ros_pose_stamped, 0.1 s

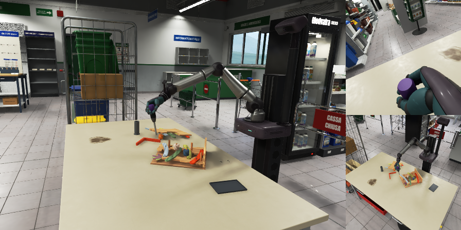R 752 -116 265, 30 76 -58, 87 -46 -15, 2, tips 16 40 123, 23 57 124, 6 56 124, -10 43 56, -22 41 51. Base. Camera 1198 1263 573, -38 -90 -22, -92 38 3
pose: {position: {x: 0.7517, y: -0.1157, z: 0.2649}, orientation: {x: -0.779, y: -0.428, z: -0.354, w: 0.290}}
gripper: {position: 0.0016}
thumb: {thumb_x: 0.0157, thumb_y: 0.0400, thumb_z: 0.1229}
index: {index_x: 0.0228, index_y: 0.0570, index_z: 0.1239}
middle: {middle_x: 0.0061, middle_y: 0.0562, middle_z: 0.1240}
ring: {ring_x: -0.0097, ring_y: 0.0431, ring_z: 0.0563}
little: {little_x: -0.0217, little_y: 0.0414, little_z: 0.0510}
base: {forward: 0.0000, left: 0.0000, turn_left: 0.000}

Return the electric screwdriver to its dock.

pose: {position: {x: 0.7621, y: -0.1779, z: 0.2716}, orientation: {x: -0.819, y: -0.363, z: -0.363, w: 0.257}}
gripper: {position: 0.0000}
thumb: {thumb_x: 0.0149, thumb_y: 0.0474, thumb_z: 0.1210}
index: {index_x: 0.0222, index_y: 0.0532, index_z: 0.1230}
middle: {middle_x: 0.0061, middle_y: 0.0529, middle_z: 0.1228}
ring: {ring_x: -0.0098, ring_y: 0.0426, ring_z: 0.0562}
little: {little_x: -0.0211, little_y: 0.0407, little_z: 0.0513}
